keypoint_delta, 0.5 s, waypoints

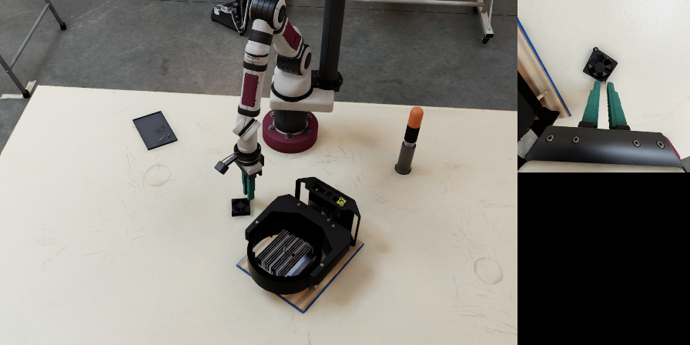R -33 1229 1065, 0 100 0, -52 0 86, 12. Camera 1267, 0 73 68, 100 0 0

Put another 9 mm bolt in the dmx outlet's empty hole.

R499509499500500500500500500
